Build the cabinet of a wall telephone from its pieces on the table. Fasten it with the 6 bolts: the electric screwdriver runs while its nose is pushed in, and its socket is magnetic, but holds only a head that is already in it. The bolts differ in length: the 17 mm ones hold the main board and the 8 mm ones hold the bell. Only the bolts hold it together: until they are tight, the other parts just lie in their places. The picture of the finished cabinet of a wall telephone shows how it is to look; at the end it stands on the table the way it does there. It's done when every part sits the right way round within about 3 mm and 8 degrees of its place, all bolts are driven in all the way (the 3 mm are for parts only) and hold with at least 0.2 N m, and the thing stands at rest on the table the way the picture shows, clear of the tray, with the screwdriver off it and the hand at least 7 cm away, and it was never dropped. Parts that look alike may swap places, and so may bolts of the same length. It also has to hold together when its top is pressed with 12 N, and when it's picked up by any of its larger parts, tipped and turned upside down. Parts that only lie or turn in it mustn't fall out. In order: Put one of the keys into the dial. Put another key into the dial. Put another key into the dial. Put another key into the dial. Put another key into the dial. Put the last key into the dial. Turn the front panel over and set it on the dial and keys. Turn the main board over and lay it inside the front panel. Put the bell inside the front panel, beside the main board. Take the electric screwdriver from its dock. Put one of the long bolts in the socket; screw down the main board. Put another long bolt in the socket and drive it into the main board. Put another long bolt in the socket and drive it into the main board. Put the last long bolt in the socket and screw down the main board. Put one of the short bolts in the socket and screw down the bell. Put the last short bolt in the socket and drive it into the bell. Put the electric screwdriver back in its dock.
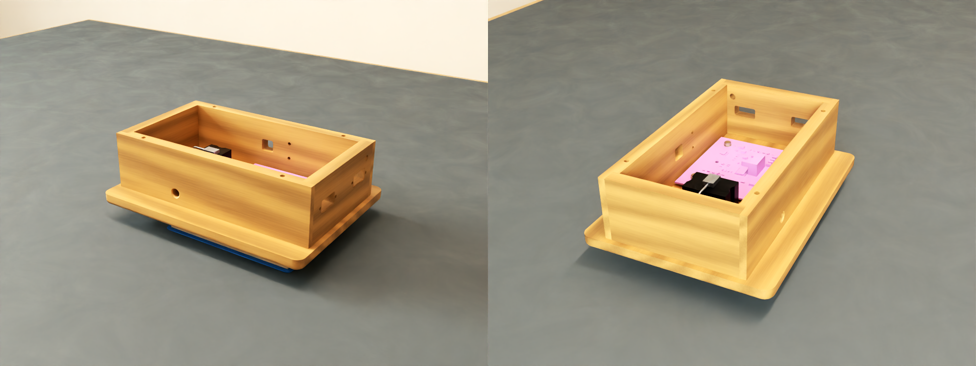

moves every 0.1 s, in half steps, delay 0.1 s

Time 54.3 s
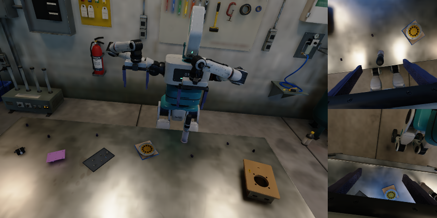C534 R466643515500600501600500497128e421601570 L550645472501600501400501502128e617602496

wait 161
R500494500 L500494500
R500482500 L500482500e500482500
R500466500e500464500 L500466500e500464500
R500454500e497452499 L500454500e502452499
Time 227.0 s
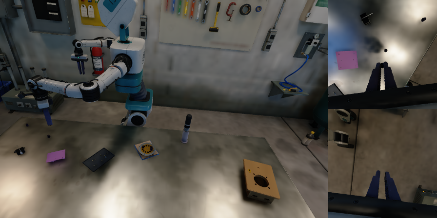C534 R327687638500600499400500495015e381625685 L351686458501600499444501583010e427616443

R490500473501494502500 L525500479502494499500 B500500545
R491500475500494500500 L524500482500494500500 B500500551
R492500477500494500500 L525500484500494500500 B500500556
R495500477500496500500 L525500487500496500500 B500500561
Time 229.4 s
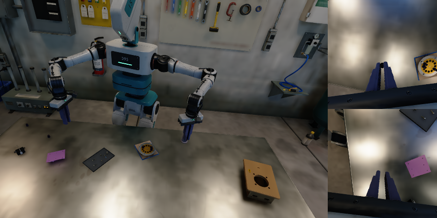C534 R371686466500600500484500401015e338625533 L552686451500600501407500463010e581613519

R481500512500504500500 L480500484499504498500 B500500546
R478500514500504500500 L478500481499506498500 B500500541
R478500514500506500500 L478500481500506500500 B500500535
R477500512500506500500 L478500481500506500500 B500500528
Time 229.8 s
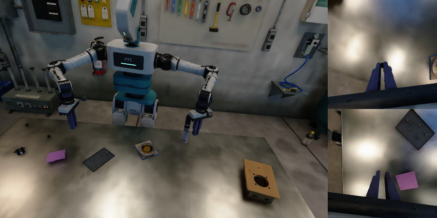C534 R385686456500600500496500400015e344625517 L567686463501600501412501452010e588615536

R475500513499506498500 L477500479500506500500e491500475 B500500521
R474500514499506498500 L475500476500506500500 B500500514
R474500514500506500500 L475498476500506500500 B500500507
R474502514501506502500 L476500477500506500500
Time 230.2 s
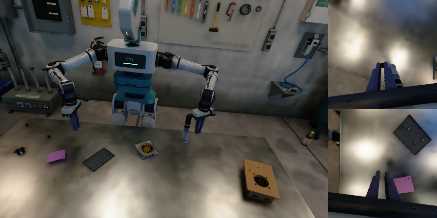C534 R388686455501600499497499400015e343624516 L569686465500600501413500451010e588615537

R477500512500504500500 L480500480
R485500510502504499500 L486500485500502500500
R493500504 L493500493
R498500501500500500500
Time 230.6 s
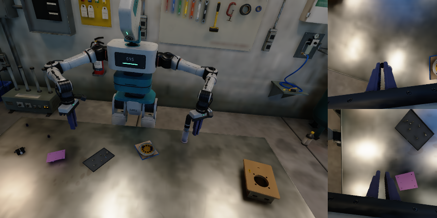C534 R383686458501600500493500400015e340625519 L564686461500600501411501454010e586617532

L500500500
hold
hold
hold
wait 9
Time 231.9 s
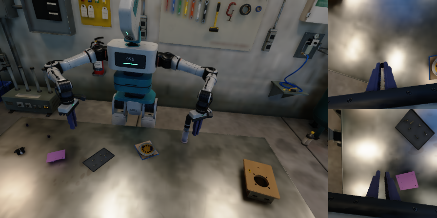C534 R383686458501600499494499400015e340625519 L564686461500600501411501453010e586617532

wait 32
R491494501500494500519
R478484502500486500500
R456486505500470500500
R429504508500452500500
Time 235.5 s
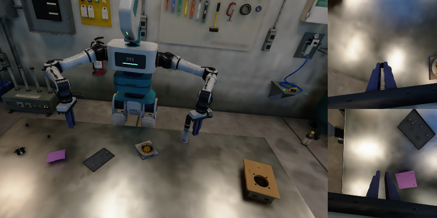C534 R378684458501600499506499400015e337623521 L564686461500600501411500453010e586617532

R411516509500442500500 L486502500500506500500
R404518509500438500500 L463504498500516500500
R406516508500436500500 L435510494500526500500
R408516509501436502500 L413516489500534500500
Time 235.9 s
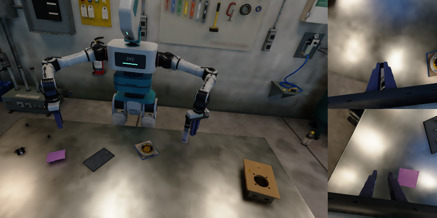C534 R360687460501600500544499410034e332623528 L559687460500600501408500461010e586618531

R408516509501436502500 L401518487500540500500
R407520507500436500500 L402516491500542500500
R407520507500438500500e485490524 L403514493498544501500
R410520508498438501500 L400516488498542501500e463514450
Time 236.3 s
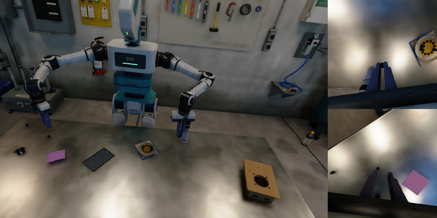C534 R340691462502600501581499441034e327622535 L538691458501600501400501490010e580622522

R411518509498436501500 L399514486498542501500
R409522510499436503500 L400512485498542501500
R411522509499436503500 L403514489501542502500
R411518509501436502500 L404516490501542502500
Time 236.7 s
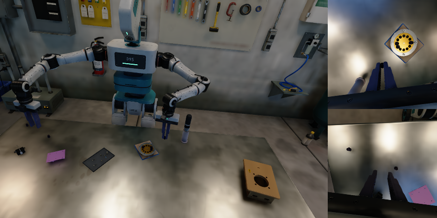C534 R321696464501600501599499485034e325621539 L516694456501600500403500523010e571625510

R415520512500440500500 L411520491498540501500
R425524512498446501500 L423526490498534501500
R444530509499460503500 L444532491498524501500e459510474
R471536502499478503500 L471536495498512501500
